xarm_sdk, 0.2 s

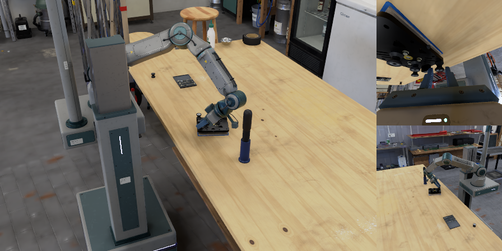R -184 -368 61, 53 46 -71, -68 74 -3, 30. Base. Camera -1564 210 1006, 79 -30 -54, -36 -93 -1
arm.set_servo_cartesian([-184.2, -368.3, 60.9, -177.8, 44.6, -135.9])
arm.set_gripper_position(231)
base.move(0.0, 0.0, 0.0)

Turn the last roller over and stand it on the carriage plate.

arm.set_servo_cartesian([-172.2, -369.9, 77.8, -177.8, 44.7, -135.9])
base.move(-0.1, -0.2, 0.0)
